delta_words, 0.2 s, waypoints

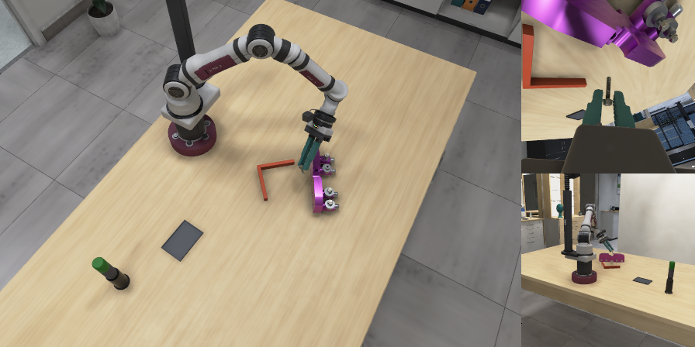R 136 1039 628, -36 70 -62, 56 -37 -74, 13. Camera 1158, 0 87 50, 100 0 0

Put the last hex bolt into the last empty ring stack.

R right 31 up 6 away 15 tipaway 4 ccw 15 tipleft 7 close 13
